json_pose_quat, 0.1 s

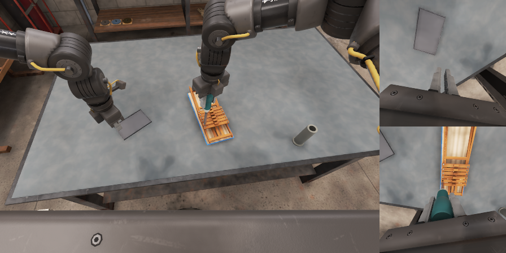R 532 -66 200, 1 1 -100, 53 -85 0, 34. L 461 262 153, 0 0 -100, -70 -71 0, 9. Base. Head 0 58. Camera 120 0 695, 53 0 -85, 0 -100 0
{"right": {"position": [0.532, -0.066, 0.200], "rotation": [0.001, -0.962, -0.274, -0.007], "gripper": 0.034}, "left": {"position": [0.461, 0.262, 0.153], "rotation": [0.002, 0.925, -0.380, 0.000], "gripper": 0.009}, "base": [0.000, 0.000, 0.000], "head": [-0.002, 1.012]}

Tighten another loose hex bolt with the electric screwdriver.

{"right": {"position": [0.540, -0.065, 0.200], "rotation": [0.001, -0.965, -0.264, -0.006], "gripper": 0.000}, "left": {"gripper": 0.010}}
